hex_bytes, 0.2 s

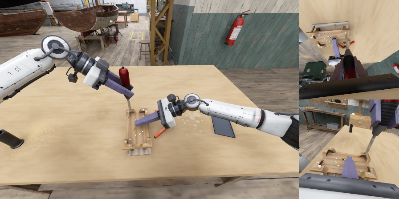R -54 426 292, -89 46 -7, -9 0 100, 0. L -84 285 360, 71 69 13, -17 0 99, 36. Base. Camera 1273, 0 68 73, 100 0 0

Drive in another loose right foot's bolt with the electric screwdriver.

800800800800800800FFF8647F17A4800800800FFF800800800
